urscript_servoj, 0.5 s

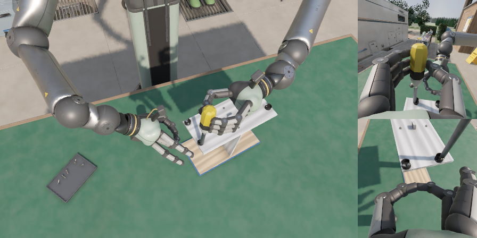R joints 30 39 -32 87 -69 3 106, 548 -113 942, 13 79 -60, 99 -6 13, 0, tips 0 -8 128, 23 89 139, 0 4 129, -23 88 139. L joints 56 40 -82 92 1 25 151, 609 -54 1111, 26 -97 0, -97 -26 0, 27, tips 0 24 144, 23 -20 146, 0 -20 146, -23 -20 147. Torso joints 842. Base. Camera 863 -233 1634, -46 18 -87, 33 94 2
servoj([0.5225, 0.6785, -0.5524, 1.5183, -1.2068, 0.0566, 1.8567]) # right
rq_move(255) # right
set_thumb([0.000, -0.008, 0.128]) # right
set_index([0.023, 0.089, 0.139]) # right
set_middle([0.000, 0.004, 0.129]) # right
set_ring([-0.023, 0.088, 0.139]) # right
servoj([0.9834, 0.6900, -1.4253, 1.5979, 0.0235, 0.4404, 2.6415]) # left
rq_move(201) # left
set_thumb([0.000, 0.024, 0.144]) # left
set_index([0.023, -0.020, 0.146]) # left
set_middle([0.000, -0.020, 0.146]) # left
set_ring([-0.023, -0.020, 0.147]) # left
set_torso([0.842])
set_base([0.000, 0.000, 0.0000])

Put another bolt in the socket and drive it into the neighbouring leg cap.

servoj([0.5237, 0.6777, -0.5532, 1.5153, -1.2070, 0.0570, 1.8554]) # right
set_thumb([0.000, -0.006, 0.128]) # right
set_middle([0.000, 0.002, 0.128]) # right
servoj([0.9781, 0.6848, -1.4254, 1.5879, 0.0258, 0.4470, 2.6361]) # left
rq_move(231) # left
set_thumb([0.000, -0.001, 0.134]) # left
set_index([0.023, -0.006, 0.141]) # left
set_middle([0.000, -0.008, 0.142]) # left
set_ring([-0.023, -0.006, 0.142]) # left
